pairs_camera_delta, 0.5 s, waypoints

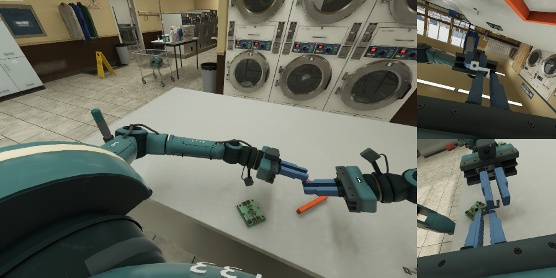R 278 135 440, -85 16 50, 36 -51 78, 12. L 268 99 451, 93 28 -24, 36 -50 79, 13. Base. Head 39 38. Camera 505, 0 -79 -61

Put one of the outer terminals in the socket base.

R: position x=+0 y=+0 z=-1 grip=-2 | L: position x=-12 y=-3 z=+4 | base forward=+0 left=+0 turn_left=+0.0
